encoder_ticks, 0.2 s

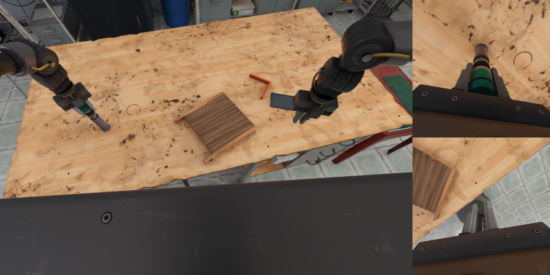R joints 95 54 -112 121 -73 -7 -9, 420 -352 259, 0 0 -100, -26 -97 0, 13. L joints 84 39 -123 57 -55 15 -27, 583 480 152, 0 0 -100, 64 -77 0, 35. Torso joints 879. Base. Camera 112 -4 793, 44 -3 -90, -6 -100 0
3130,2663,777,3430,1214,1973,1945,13,3003,2496,647,2696,1417,2219,1745,35,879,0,0,2048

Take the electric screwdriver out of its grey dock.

3130,2664,776,3430,1214,1973,1945,13,3007,2497,647,2697,1414,2220,1745,20,879,0,0,2048
